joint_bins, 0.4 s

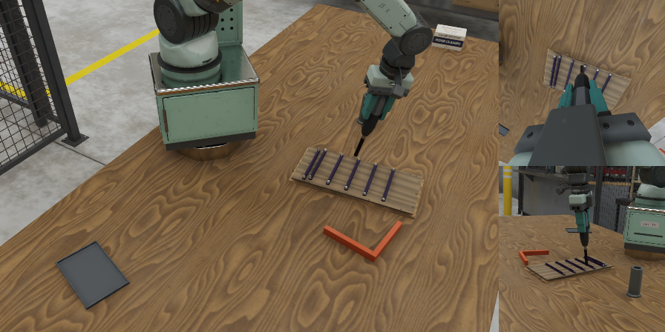R joints -31 50 42 98 -32 55 -84, 222 386 181, -15 -10 -98, 17 98 -13, 30. Camera 1068 -147 809, -74 19 -65, 24 97 1

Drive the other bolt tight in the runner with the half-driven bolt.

138 117 130 153 124 100 132 0
